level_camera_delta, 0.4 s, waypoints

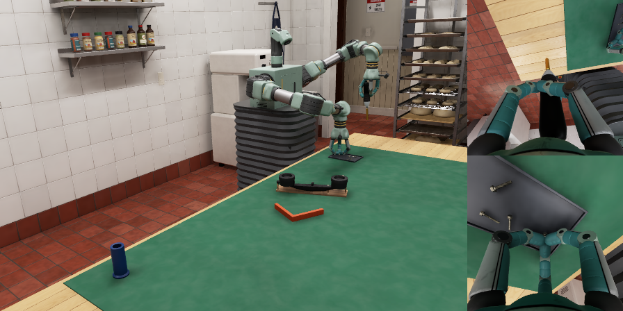R 520 667 2063, 0 100 0, -73 0 69, 0, tips 0 -9 131, 7 4 131, -7 4 130. L 737 402 2274, 0 100 0, -37 0 -93, 28, tips 0 -8 138, -5 -16 143, -42 3 143. Base. Camera 671, -1 30 95, 100 5 0

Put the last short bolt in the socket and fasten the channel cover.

R500475500501498499499t500501499i499499499m501499499 L499499499500500500485t500490492i478532472m544498484
